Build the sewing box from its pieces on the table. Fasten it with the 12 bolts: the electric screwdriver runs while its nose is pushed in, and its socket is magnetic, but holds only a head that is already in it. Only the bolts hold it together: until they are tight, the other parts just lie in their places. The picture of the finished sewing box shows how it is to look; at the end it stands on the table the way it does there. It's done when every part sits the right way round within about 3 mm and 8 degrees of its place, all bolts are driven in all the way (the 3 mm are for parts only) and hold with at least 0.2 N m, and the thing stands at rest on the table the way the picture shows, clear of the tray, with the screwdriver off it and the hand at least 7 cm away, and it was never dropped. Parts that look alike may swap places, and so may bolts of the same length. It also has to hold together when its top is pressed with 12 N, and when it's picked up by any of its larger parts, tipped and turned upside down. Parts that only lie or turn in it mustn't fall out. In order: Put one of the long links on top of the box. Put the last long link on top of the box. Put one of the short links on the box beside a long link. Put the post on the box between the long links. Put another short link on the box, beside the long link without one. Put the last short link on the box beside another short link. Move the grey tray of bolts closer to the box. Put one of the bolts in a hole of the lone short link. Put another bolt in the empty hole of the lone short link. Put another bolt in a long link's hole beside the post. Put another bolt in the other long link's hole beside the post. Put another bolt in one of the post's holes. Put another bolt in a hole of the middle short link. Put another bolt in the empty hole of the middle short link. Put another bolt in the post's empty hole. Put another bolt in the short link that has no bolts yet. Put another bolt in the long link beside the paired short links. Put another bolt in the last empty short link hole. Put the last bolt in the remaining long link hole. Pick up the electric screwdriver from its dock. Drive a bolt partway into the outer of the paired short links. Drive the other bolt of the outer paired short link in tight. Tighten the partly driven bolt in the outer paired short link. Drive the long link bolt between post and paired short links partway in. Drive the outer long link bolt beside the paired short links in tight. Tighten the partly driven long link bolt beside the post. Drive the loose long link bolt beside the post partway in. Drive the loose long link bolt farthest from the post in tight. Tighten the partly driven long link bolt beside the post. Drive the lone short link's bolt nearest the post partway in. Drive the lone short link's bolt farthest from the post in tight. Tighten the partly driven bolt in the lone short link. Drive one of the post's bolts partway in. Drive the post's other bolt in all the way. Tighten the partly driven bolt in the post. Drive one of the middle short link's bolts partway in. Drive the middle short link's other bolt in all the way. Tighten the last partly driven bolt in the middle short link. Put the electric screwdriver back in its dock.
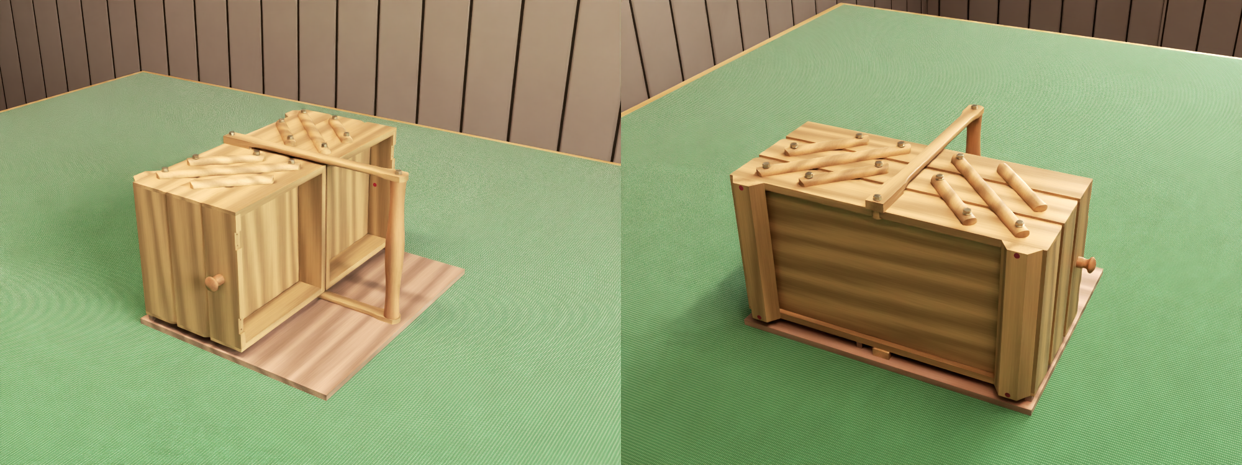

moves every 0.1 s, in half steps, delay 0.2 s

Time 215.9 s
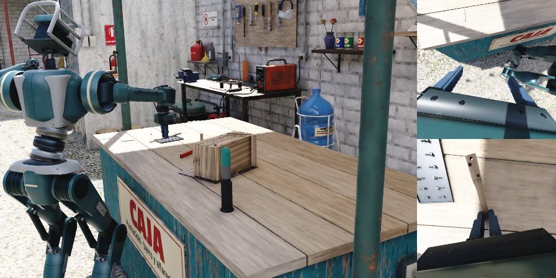C514 R433635817504600503575499433011e448569742 L295582818550586499498500400097e215555770

R477480498504462499500 L526494499498506483500
R477480498506464498500 L526492499498504483497
R476480497506464498500 L527492500500504482500
R476480497504462499500 L526490499500506482496
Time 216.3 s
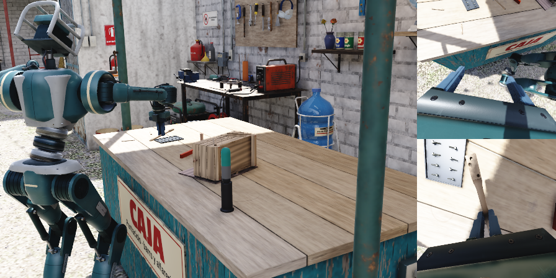C514 R428631816505600508590499456011e450568740 L300581818561579496494500400090e215555770

R478478496504462499500 L526492499500506482500
R479480494507464499500 L527492500497506481497
R476480494507462499500 L527492500497504481500
R473480497508462501500 L527490500498504483496
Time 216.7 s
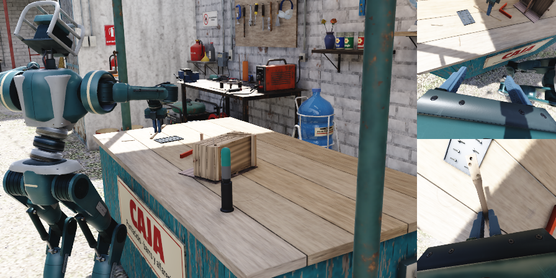C514 R424627814503599514598499482011e452566739 L306579817570571492490500401083e215556771

R472478498508464501500 L527492498498506483500
R472478498511464501500 L526490499497506481497
R470476497513464502500 L524490497497504481500
R470474497513464502500 L524490497497504481496
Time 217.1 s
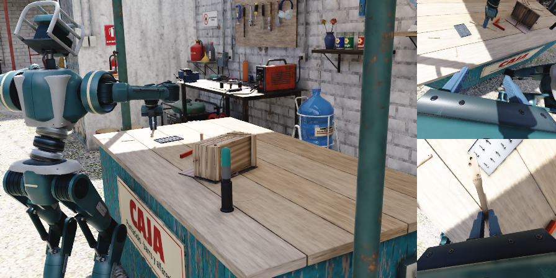C514 R418623813499598520600500509011e453565736 L311577817579561488486500401076e216557772

R470474497514466504500 L527490498497506481500
R469476498515466505500e511492485 L527490500498506483497
R468476496517466507500 L526490499498504483500e506502510
R465472496515466508500 L526490499497504481496
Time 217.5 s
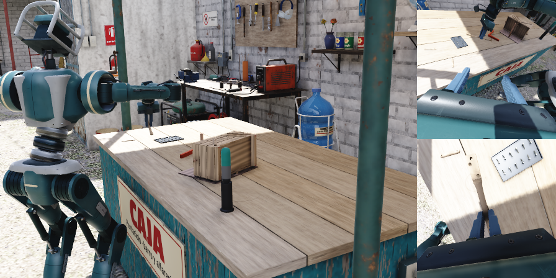C514 R412618812490595529594500534011e456564733 L317575817585550484482500402069e217559774

R465470496516468510500 L526490499497504481500
R463472497518468511500 L526494499496506483497
R462470496519470513500 L524492500496506483500
R461470494519470515500 L524492500496504483496
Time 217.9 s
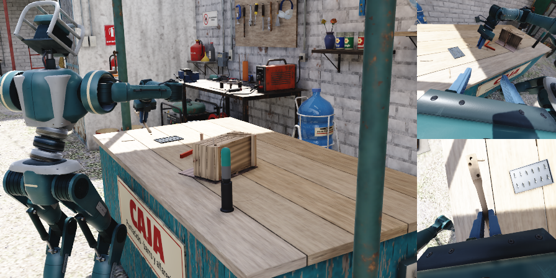C514 R405612812476590537583500555011e458563729 L322574817590538480479500402062e219559776

R458468494517470517500 L524492497496504483500
R459466493519472518500 L524490497496506483497
R458466491518474521500 L524490500496504483500
R459464493520474523500 L524490500496504483496
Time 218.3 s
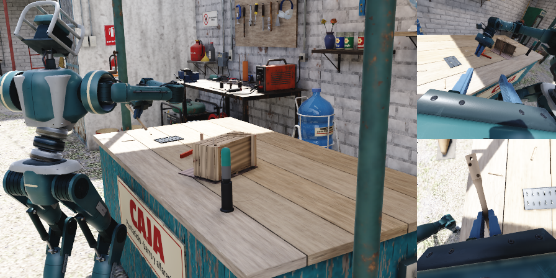C514 R397605810458581541570500572011e459565726 L327572816593526475475499403055e221562779

R459464493518476524500 L524490497496504483500
R459464493518480527500 L524492497496506483500
R459464493518482530500 L526492496496506483500
R459464493518484530500 L529492496495504486495
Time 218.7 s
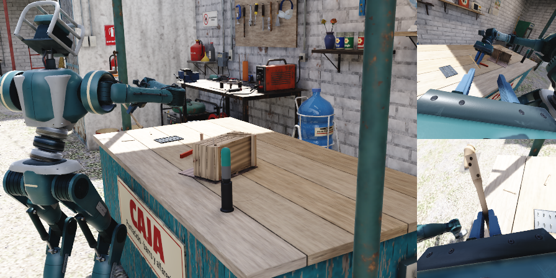C514 R389598809438566542557500582011e460569723 L333570816595513472472500404051e224565782

R459464493518486530500 L530492495497502487500
R459464493518486532500 L530492495495502488500
R464464495516486534500 L527494495498504491500
R465464493516488534500 L524498495499502496500
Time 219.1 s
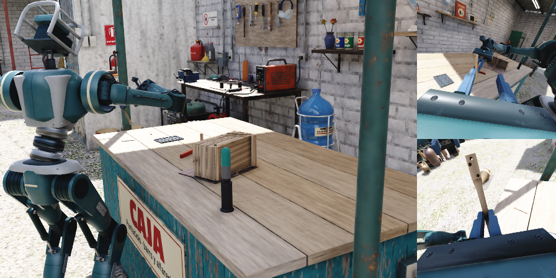C514 R380590808421545542547500588011e459575721 L339568815595503469469499405046e228568785

R467462492516488534500 L524500495499500496500e512500511
R465462491515488532500 L523500493499500496503
R465464491513488534500 L520498493
R468468491512490532500 L514498495500500500496
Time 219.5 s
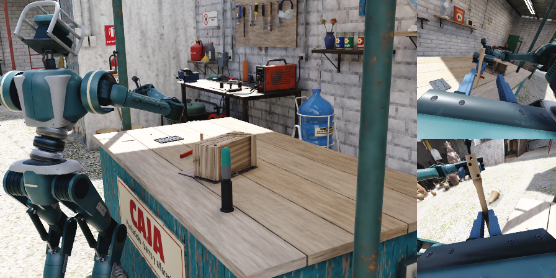C514 R373583806410520538539500592011e456585721 L344568814595499468468500405049e231569788

R475474493508492525500 L513498497
R483482496506494516500 L511500498
R492492497 L507500499
hold
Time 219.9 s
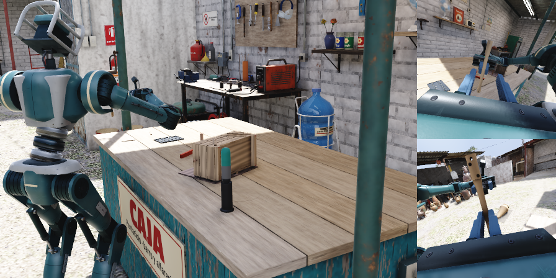C514 R367577805406501533533500594011e451593723 L347567813595499468468500405045e233570789

hold
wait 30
L503500497500500500496
L514502495
L529504491500500500488
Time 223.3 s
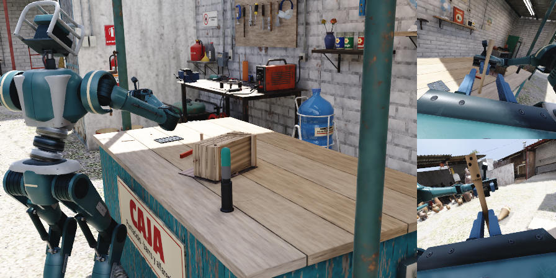C514 R367577805406500533533500594011e451593723 L347567813595499468468500405045e233570789

L549508484
L563510477500500500492
L565510478
L559508480
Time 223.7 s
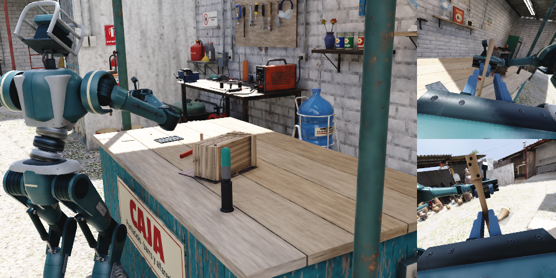C514 R367577805406500533533500594011e451593723 L355569810595499468468500405029e238572792

L545504485
L530500489
L522500492
L516500494500500500503
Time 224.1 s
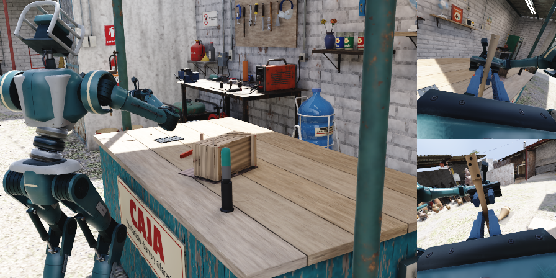C514 R367577805406500533533500594011e451593723 L366570807595499468468500405025e245573796

L509500498
L503500500500500500496
hold
hold
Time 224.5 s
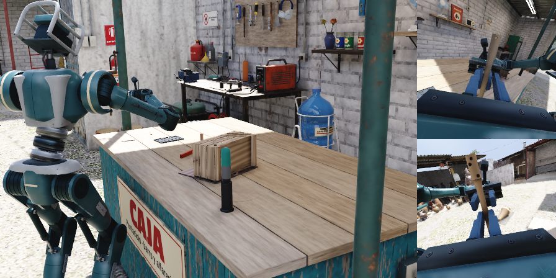C514 R367577805406500533533500594011e451593723 L369570805595499468468500405028e246574797

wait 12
L500500500500500500476
hold
hold
hold
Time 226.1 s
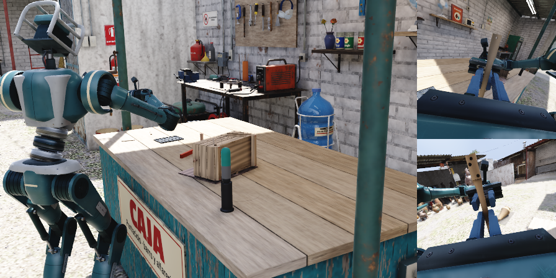C514 R367577805406500533533500594011e451593723 L368570806595499468468500405017e246574797

hold
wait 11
R500500500500500500515
hold
hold
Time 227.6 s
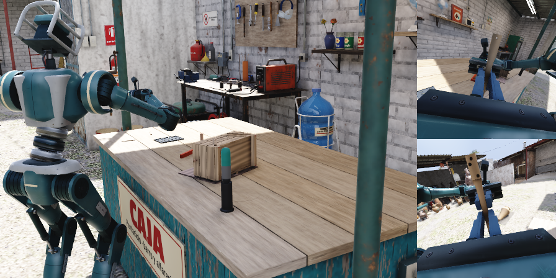C514 R367577805406500533533500594014e451593723 L368570806595499468468500405011e246574797

hold
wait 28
R506500498 L491500502
R514500495500500500504 L481500506
R526500490499500498500 L468506518501496507500
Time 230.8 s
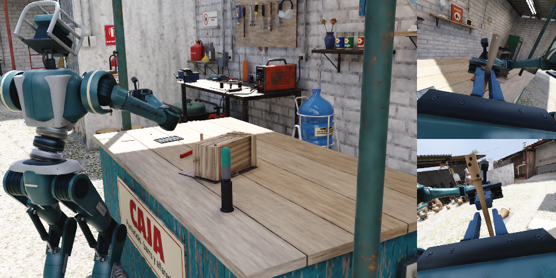C514 R367577805406500533533500594026e451593722 L368570806595499468468500405011e246574797

R537500484498502494500 L458514534503490516500e465464488
R545502479495504488500 L462518544507486523500
R551504477494504484503 L474520546509484529500
R553506475494506481500 L484522546508482533500
